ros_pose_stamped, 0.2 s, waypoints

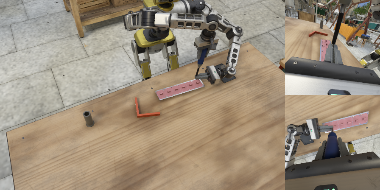R 434 51 1027, 0 0 -100, 0 -100 0, 32. L 435 58 852, -17 -99 0, -99 17 1, 3. Base. Camera 1167 -568 1876, -56 21 -80, 35 94 0
right_pose: {position: {x: 0.4337, y: 0.0505, z: 1.0265}, orientation: {x: 1.000, y: 0.000, z: -0.001, w: 0.000}}
right_gripper: {position: 0.0319}
left_pose: {position: {x: 0.4351, y: 0.0583, z: 0.8524}, orientation: {x: 0.458, y: -0.540, z: 0.453, w: 0.541}}
left_gripper: {position: 0.0027}
base: {forward: 0.0000, left: 0.0000, turn_left: 0.000}

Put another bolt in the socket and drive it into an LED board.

right_pose: {position: {x: 0.4335, y: 0.0508, z: 1.0249}, orientation: {x: 1.000, y: 0.001, z: -0.001, w: 0.000}}
right_gripper: {position: 0.0000}
left_pose: {position: {x: 0.4356, y: 0.0598, z: 0.8572}, orientation: {x: 0.456, y: -0.540, z: 0.455, w: 0.542}}
left_gripper: {position: 0.0053}
